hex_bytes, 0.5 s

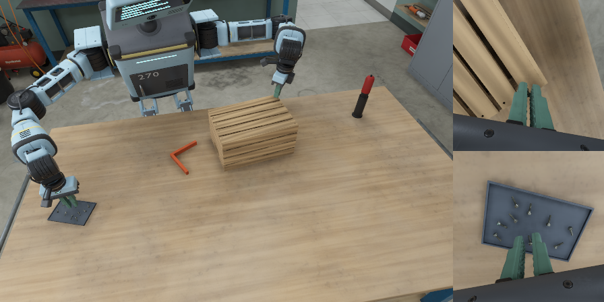R -612 896 600, 0 100 1, -96 0 -29, 12. L 182 744 1027, -14 99 7, 47 0 88, 6. Base. Camera 931, -3 73 69, 100 4 0

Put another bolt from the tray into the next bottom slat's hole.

80180189F800800800E467F27FB853800800800FFF800800800
